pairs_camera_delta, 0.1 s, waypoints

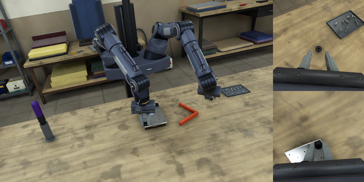R 44 157 1008, 13 86 50, -99 5 16, 20. L 416 28 1140, 38 32 87, 89 13 -44, 36. Base. Camera 688, -12 -86 -50

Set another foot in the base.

R: position x=-1 y=+2 z=+2 rotation rx=-0.3 ry=+0.0 rz=+0.1 grip=+14 | L: position x=-1 y=+0 z=+0 rotation rx=+0.0 ry=+0.0 rz=-0.1 | base forward=+0 left=+0 turn_left=+0.0
